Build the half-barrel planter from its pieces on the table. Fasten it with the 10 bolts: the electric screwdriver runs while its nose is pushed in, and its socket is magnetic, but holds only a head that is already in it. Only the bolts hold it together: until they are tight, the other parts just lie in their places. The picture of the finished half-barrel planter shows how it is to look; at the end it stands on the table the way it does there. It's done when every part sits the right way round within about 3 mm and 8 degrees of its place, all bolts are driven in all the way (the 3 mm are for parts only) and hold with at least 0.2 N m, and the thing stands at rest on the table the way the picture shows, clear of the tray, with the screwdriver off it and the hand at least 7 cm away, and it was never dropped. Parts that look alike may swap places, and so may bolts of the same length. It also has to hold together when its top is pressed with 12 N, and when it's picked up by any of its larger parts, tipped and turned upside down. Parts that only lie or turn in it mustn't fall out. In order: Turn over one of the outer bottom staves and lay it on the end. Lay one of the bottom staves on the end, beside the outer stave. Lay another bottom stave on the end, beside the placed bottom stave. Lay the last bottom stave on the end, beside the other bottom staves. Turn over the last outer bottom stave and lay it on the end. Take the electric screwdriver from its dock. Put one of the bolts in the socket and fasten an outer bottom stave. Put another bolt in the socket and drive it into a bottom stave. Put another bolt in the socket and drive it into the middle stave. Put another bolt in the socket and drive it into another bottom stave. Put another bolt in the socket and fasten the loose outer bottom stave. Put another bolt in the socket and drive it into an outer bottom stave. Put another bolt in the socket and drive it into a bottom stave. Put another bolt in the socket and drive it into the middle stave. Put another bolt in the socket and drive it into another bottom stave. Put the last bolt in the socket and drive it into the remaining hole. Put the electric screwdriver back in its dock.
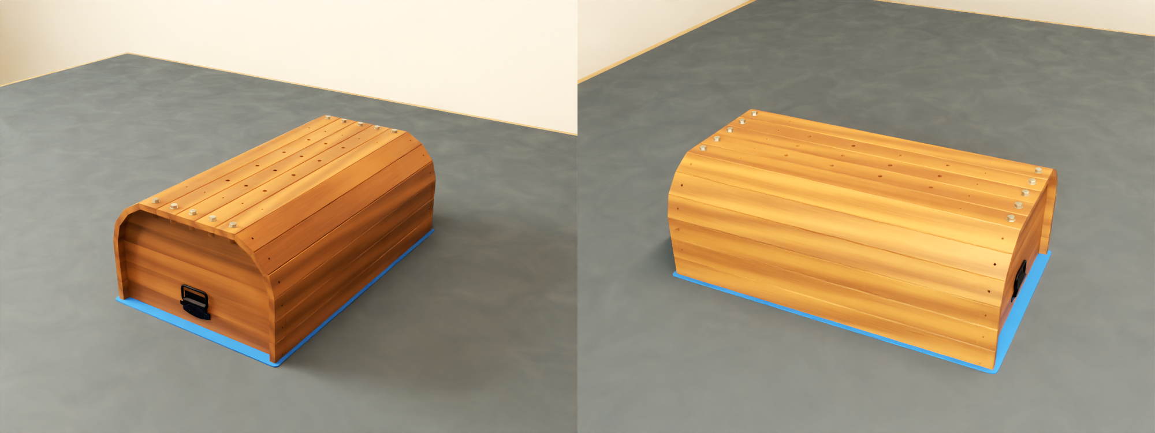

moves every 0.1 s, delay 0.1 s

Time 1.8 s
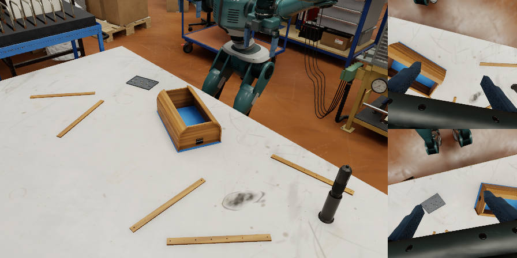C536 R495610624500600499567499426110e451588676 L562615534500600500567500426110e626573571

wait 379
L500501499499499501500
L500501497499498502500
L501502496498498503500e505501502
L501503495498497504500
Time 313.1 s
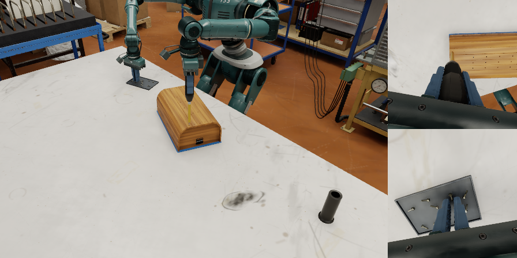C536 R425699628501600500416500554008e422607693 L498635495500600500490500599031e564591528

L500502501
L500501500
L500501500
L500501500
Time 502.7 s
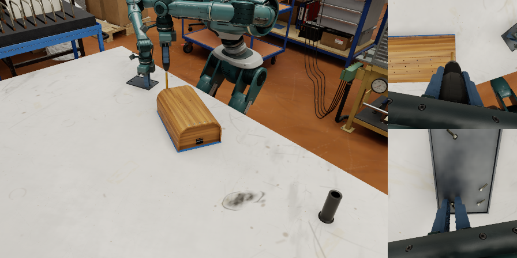C536 R441701617501600500528500596010e423614683 L472639563500600499490501599031e543582537

hold
R500501499500500500497
hold
R500501499500500500497 L499504499
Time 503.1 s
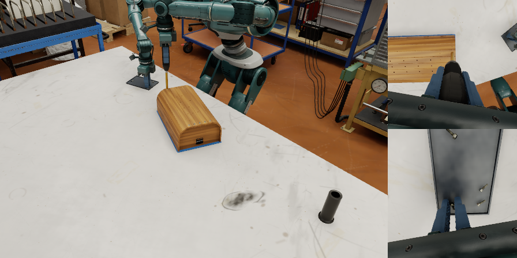C536 R441702617501600500528500596007e423615683 L472639563500600499490501599031e543582537

hold
hold
L500504500
hold
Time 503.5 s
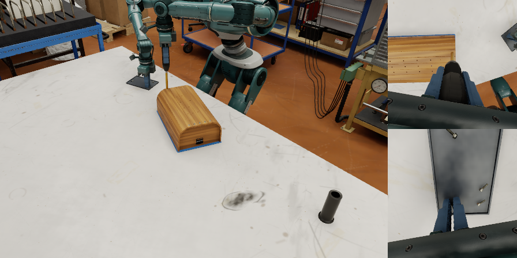C536 R441702617501600500528500596006e423615683 L472639562500600500490500599031e543582537

hold
hold
hold
hold
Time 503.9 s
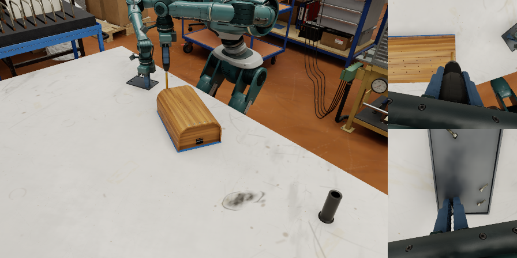C536 R441702617501600500528500596006e423615683 L472640562500600500490500599031e543582537

hold
R499500500
R497500501
R494500501
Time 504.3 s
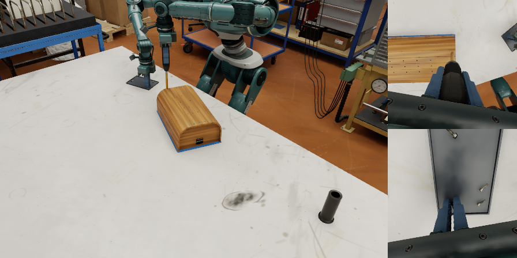C536 R441702617501600500528500596006e423615683 L472640562500600500490500599031e543582537

R494500501 L500504500
hold
R498500500
R499500500500500500506
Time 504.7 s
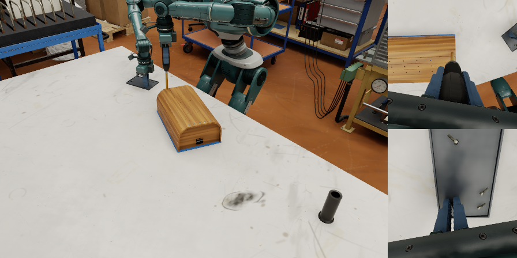C536 R440702617501600500528500596006e423614684 L472640562500600500490500599031e543583537

hold
L500504500
hold
hold
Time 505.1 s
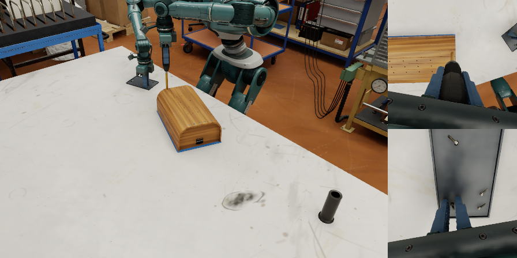C536 R439701617501600500528500596012e423614684 L472640562500600500490500599031e543583537

R500499499
R500497499500500500497
R502495499500499500506
R504494500 L499504500
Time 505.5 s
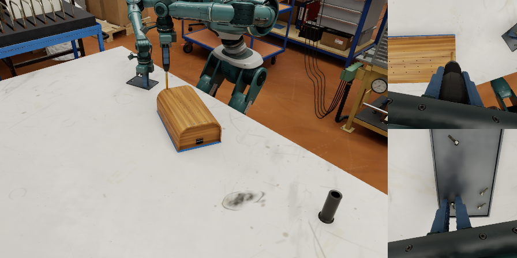C536 R439701617501600500528500596009e423614684 L472640562500600500490500599031e543583537

R506496499500499500500
R508498497500498499500
R506500497
hold
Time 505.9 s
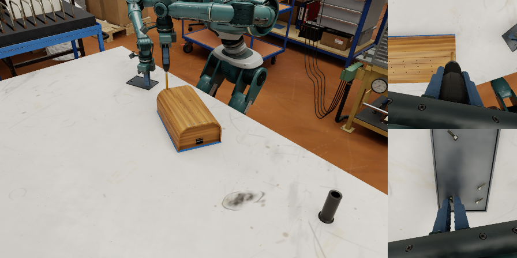C536 R441699617501600500527500596008e423614683 L472640563500600499490501599031e542583537

hold
hold
L500503500
hold
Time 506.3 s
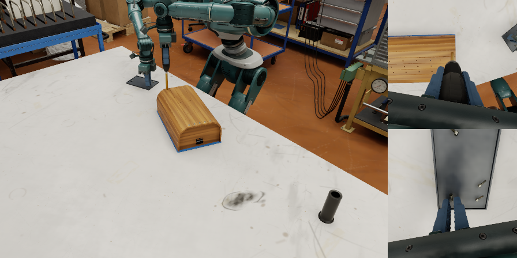C536 R442699616501600500526500597008e423614683 L472640562500600500489500599031e542583537

L500501500
L500499500
L499499500
hold
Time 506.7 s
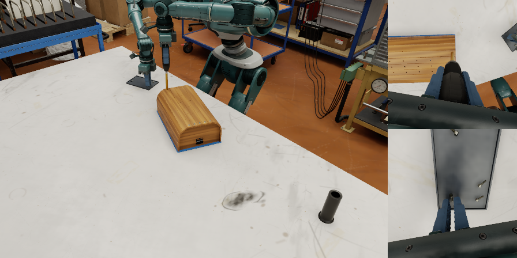C536 R442699616502600500526500597008e423614683 L472640562500600500490500599031e543582537

hold
hold
hold
hold
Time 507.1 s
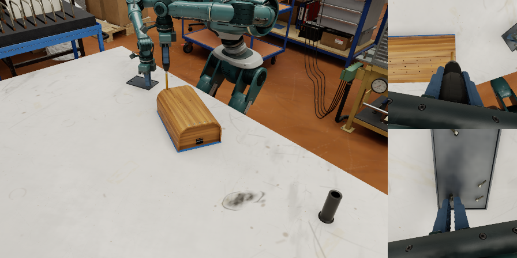C536 R442699616502600500526500597008e423614683 L472639562500600500490500599031e542582537

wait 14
R500501500500501500500
R500503500500503500500
R500504500
R500504499500502500500
R500504499
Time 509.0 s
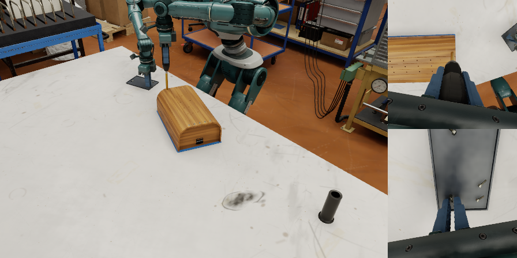C536 R442700616502600500528500596008e423614683 L472639562500600500490500599031e542582537

R499504500
hold
hold
R500501500500500500497
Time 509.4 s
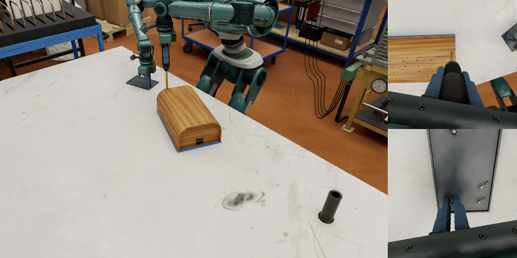C536 R442701616501600500529500596008e423615682 L472639562500600500490500599031e542582537

hold
hold
R500500500500500500497
hold
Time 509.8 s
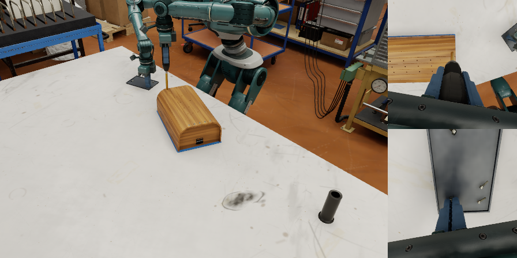C536 R442702616501600500529500596002e423615682 L472639562500600500490500599031e542582537

hold
R500500500500500500505
hold
hold
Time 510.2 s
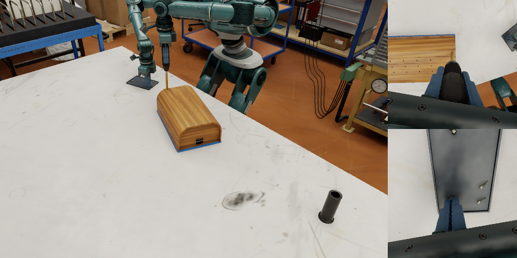C536 R442702616501600500529500596002e423615682 L472639562500600500490500599031e542582537

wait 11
R500499500e499496498
R500497500 L500500500
R500493500 L500499500
R500490500500499500500 L500498500
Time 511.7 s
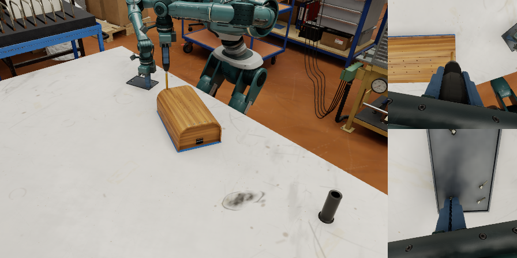C536 R442701616501600500529500596002e423614682 L472639562500600500490500599031e543583537

R501488499499497499500 L500496500
R501487497497493498500 L500494500
R501486495493486496500 L499491501
R502486494490479494500 L498488503500501500500
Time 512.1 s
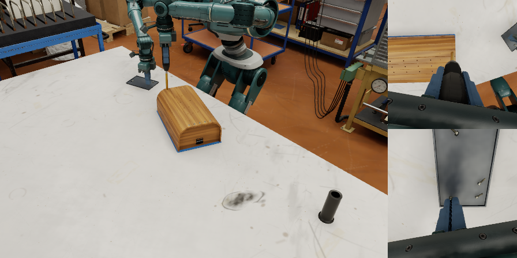C536 R442697616502600499526501597002e422612684 L472639562500600500490500599031e543583537

R503486492485472493500 L496486507500504500500
R504486490482466493500 L493482513500508500500
R505486489478463494500 L488478523500514500500
R505487488476463496500 L483478531499519500500
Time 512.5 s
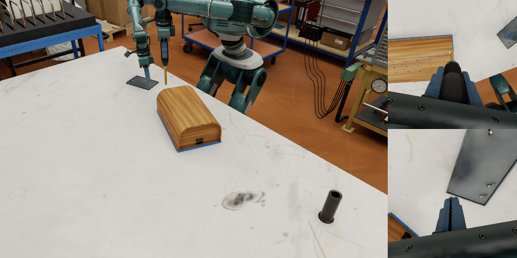C536 R444690612516597482487520597002e422612693 L470633565500600500495500600031e541581539

R505488487474463498500e503507519 L478484538500523500500e471491523
R505487486472464500500 L476491539500524500500
R505487486471467501500 L478497533500520500500
R505488487470470503500 L483502526500515500500
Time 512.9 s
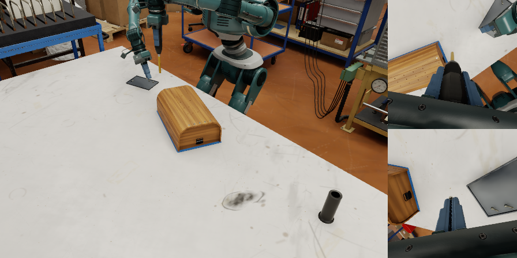C536 R446685608532587463448549570002e424615701 L463627578500600500522500598031e530577548

R506488487468471505500 L489503517500509501500
R506488487466472507500 L494503510500504501500
R506488486464474509500 L497502505
R506487486462476511500
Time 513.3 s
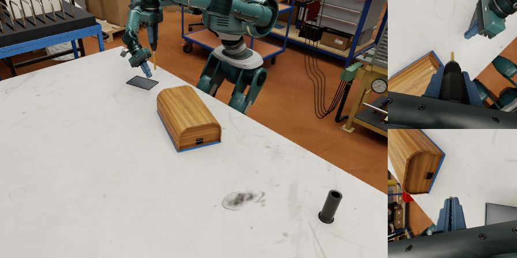C536 R448679602550566444424564509002e426623705 L456628588500600499540501591031e523578554

R506487486461479512500 L500499500
R506488486461482512500
R506488486462485512500
R506488487465488512500
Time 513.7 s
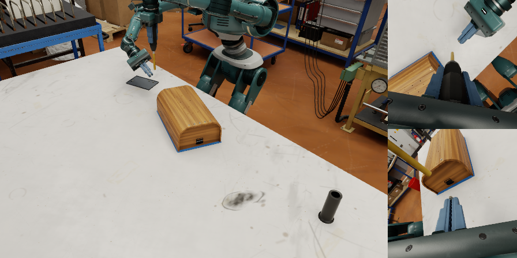C536 R450674596560540431421541454002e430634706 L456628588500600500540501591031e523579554

R506489488471492510500
R507491489479495508500
R506493490488497505500
R505494493494498502500
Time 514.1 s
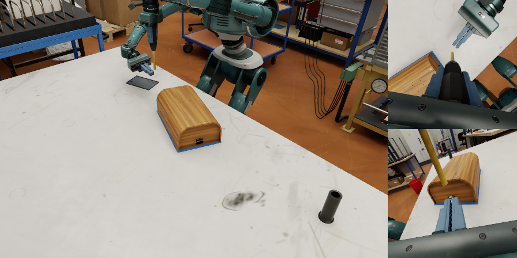C536 R452670591565519426424505435002e435645703 L456628588500600500540501592031e523579554

R503496495
R502498497
hold
hold
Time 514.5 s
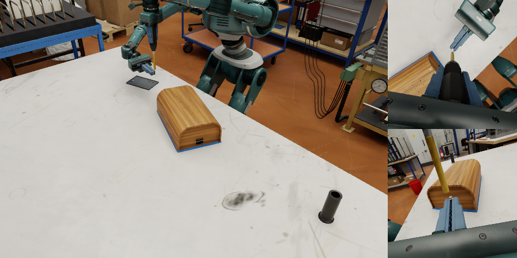C536 R454668589566517427426500433002e435646701 L456628588500600500540501592031e523579554

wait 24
R501499500
R503498499
R505498499
R506498499
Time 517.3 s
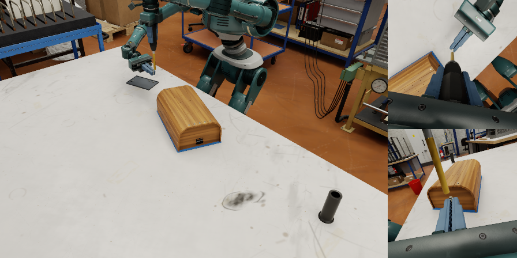C536 R454668588566517427426500433002e435646701 L456628588500600500540501592031e523579554

R504497499
R502496499
R501496500
R500497501
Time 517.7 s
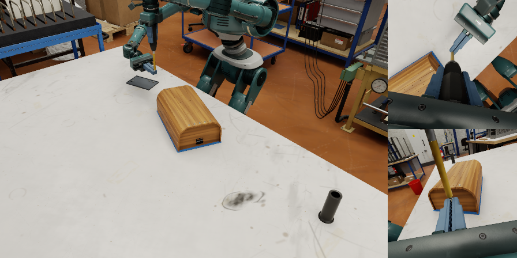C536 R456666588566517427426500433002e435646701 L456628588500600500540501592031e523579554

R500497500
L500500500500499500500
R500498499499500500500 L500500500500483500500
R500498500 L500500500500462500500
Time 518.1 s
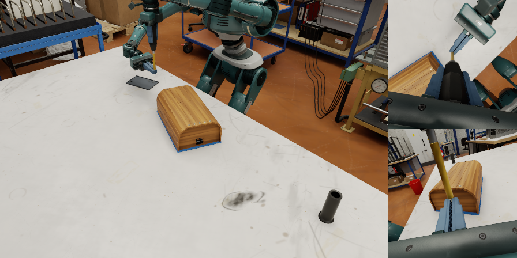C536 R456666588566517427426500433002e435645701 L456628588499600500540501592031e523578554

L500500500500449500500
L500500500500446500500
L500500500500445500500e502489504
L500500500500448500500
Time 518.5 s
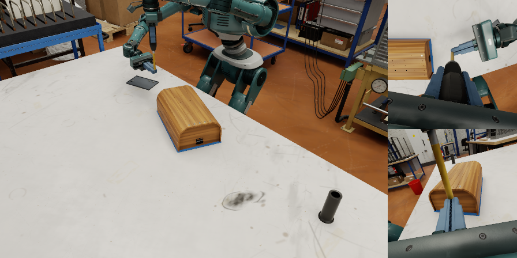C536 R456665588566517427426500433001e435645701 L456628588500600500487500599031e524576555

L500499500500478500500
L500499500500518500500
L500500500500540500500
L500500500500543500500
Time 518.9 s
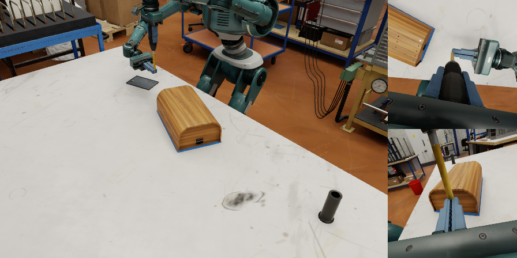C536 R456665588566516427426500433002e435645701 L456628588500600500449500586031e524574556

L500500500500530500500
hold
hold
L500499500500500500500
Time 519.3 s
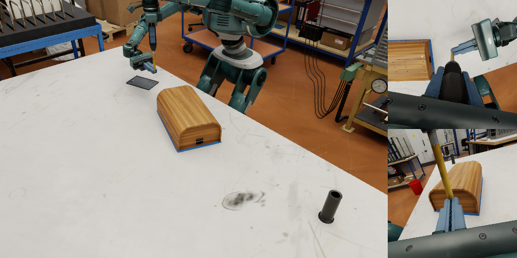C536 R456665588566517427425500433001e435645701 L456628588500600500489500599031e523576555

hold
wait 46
R500500500500500500515
R500500500500500500510
hold
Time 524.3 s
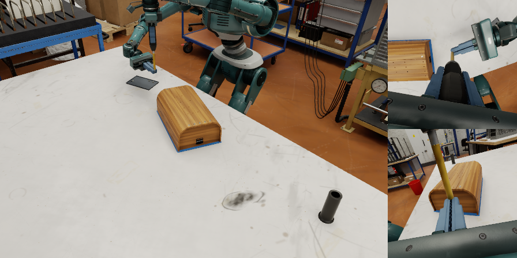C536 R456665588566517427426500433002e435645701 L456628588500600500490500599031e523576555

hold
L500499500
R500500501
R498500503
R495501506
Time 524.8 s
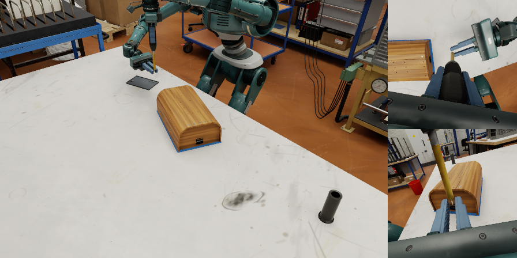C536 R456665588566517427426500433012e435645701 L456628588500600500490500599031e523577555

R491501510500500501505e497494507 L501499499
R487502514501500503500 L503499497
R483502518501499506500 L507499492
R482505521502497512500 L514498485
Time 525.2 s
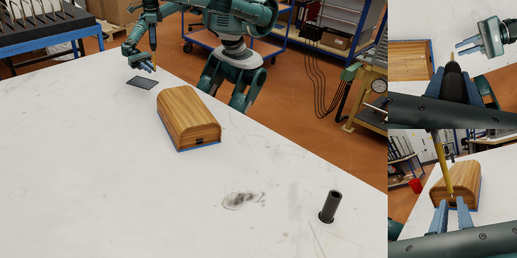C536 R453666591566517427426499433017e434643704 L456628588500600500490500599031e524577554

R481508523503496519500 L520498477
R481511523504493527500 L526498472e529497477
R480513523506491531500 L529500469
R481514523507488533500 L529503469
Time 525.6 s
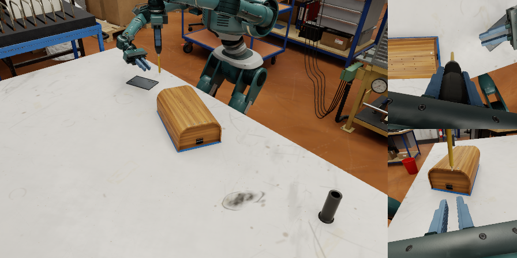C536 R445669601562538431432483429017e432636709 L464628579500600500490500599031e532576547

R480514524508487533500 L526507472
R479515525509484533500 L520511477
R479517525511482533500 L514512484
R479518526512479532500 L508511490
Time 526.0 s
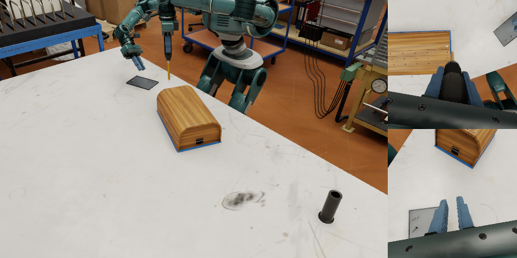C536 R436675611548571448460465415017e429628711 L475631567500600500490500599031e544578538

R480518526514478530500 L504508495
R481519525515477528500 L501505499
R481520523516478525500 L500503500
R483521520515480520500
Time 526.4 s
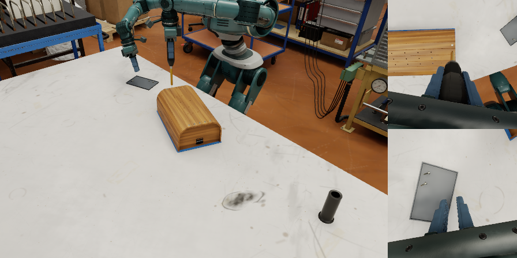C536 R428683622522594476503475403017e427624709 L477635564500600500490500599031e547580536

R486522517513484516500
R489523513509489511500
R492522509506493506500
R496519505503497503500
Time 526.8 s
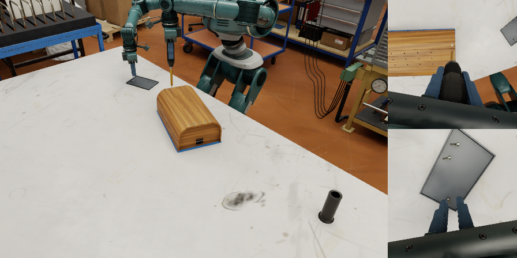C536 R422692629502600497530496405017e426625704 L477635564500600500490500599031e547581536

R498515502
R500510501
R500505500
R500502500
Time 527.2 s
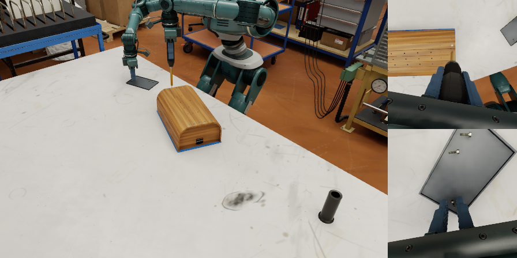C536 R421699631500600500533500406017e427627703 L477635564500600500490500599031e547581536

hold
hold
hold
hold
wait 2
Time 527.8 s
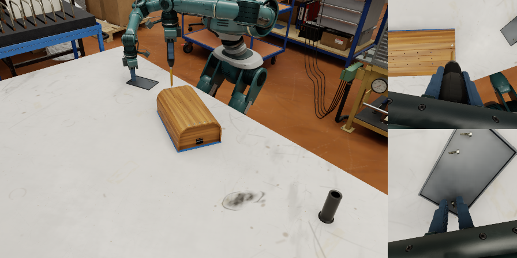C536 R421699631500600500533500406017e427627703 L477635564500600500490500599031e547581536

hold
hold
hold
hold
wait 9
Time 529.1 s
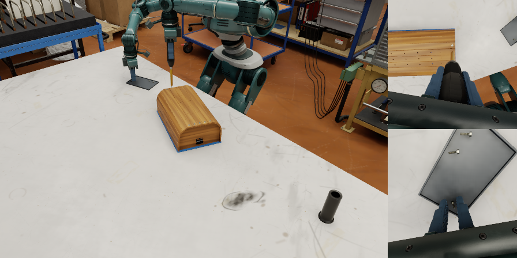C536 R421699631500600500533500406017e427627703 L477635564500600500490500599031e547581536

hold
hold
hold
hold
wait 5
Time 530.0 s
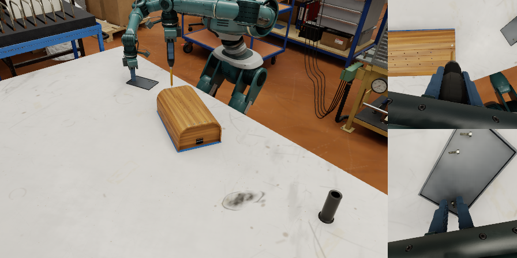C536 R421699631500600500533500406017e427627703 L477635564500600500490500599031e547581536

hold
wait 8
L501500500
L501502500
hold
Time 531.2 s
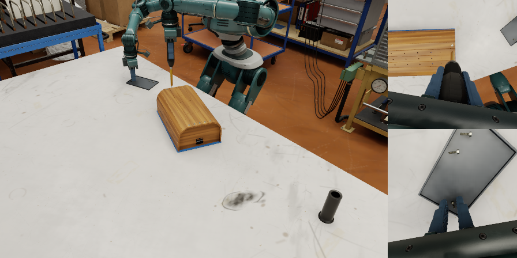C536 R421699631500600500533500406017e427627703 L477635564500600500490500599031e547581536

L500502500
L500501500
L500501500
hold
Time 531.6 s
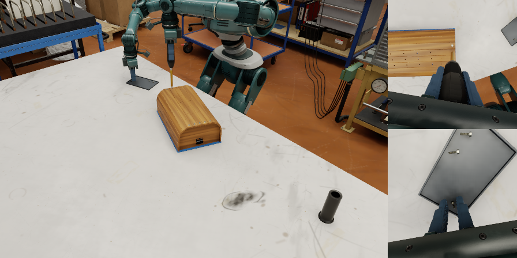C536 R421699631500600500533500406017e427627703 L477637564500600500490500599031e547581536

hold
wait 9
L500500500
L500501500
L500502500
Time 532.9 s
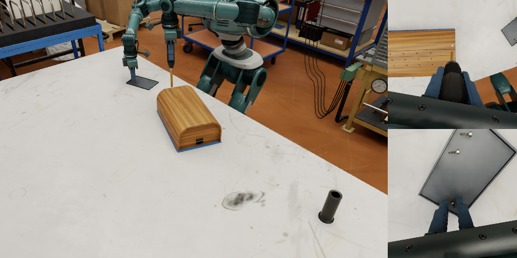C536 R421699631500600500533500406017e427627703 L477637564500600500490500599031e547581536

L499502500
L500502500
L500501500
L500500500
